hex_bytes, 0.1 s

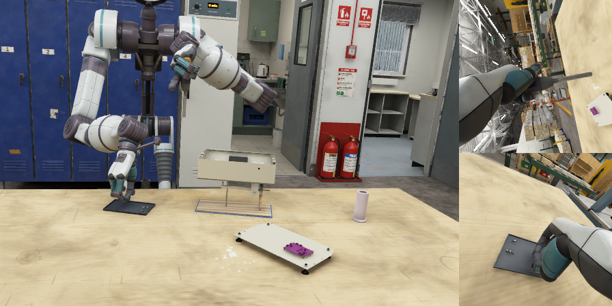R -318 510 1307, 11 99 -5, -33 0 -94, 0, tips 24 49 132, 28 65 135, 9 55 83. L -82 89 1328, 71 42 -57, 58 11 81, 0, tips 84 -118 98, 31 -47 91, 8 -51 82. Base. Camera 532, 2 24 97, 100 -6 0

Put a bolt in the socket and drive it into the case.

80C7E475D85B8876FBFF680080080080080080080080D7F185D7987A3800800800FFF800800800800800800800800800800800800
